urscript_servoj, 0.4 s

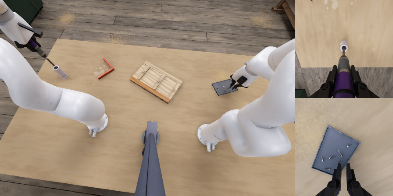R joints 107 6 -133 151 8 36 6, 375 -487 72, -3 3 -100, -64 -77 0, 11. L joints 7 -11 -50 116 -9 72 -130, 356 657 281, 0 0 -100, -100 0 0, 29. Camera -100 7 785, 41 5 -91, 12 -99 0
servoj([1.8621, 0.1027, -2.3146, 2.6269, 0.1439, 0.6291, 0.1124]) # right
rq_move(223) # right
servoj([0.1184, -0.1990, -0.8780, 2.0190, -0.1647, 1.2560, -2.2717]) # left
rq_move(171) # left

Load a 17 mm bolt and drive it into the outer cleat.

servoj([1.7865, 0.0826, -2.2486, 2.6074, 0.1751, 0.6347, 0.5485]) # right
servoj([0.1183, -0.1998, -0.8771, 2.0171, -0.1656, 1.2581, -2.2709]) # left
rq_move(255) # left
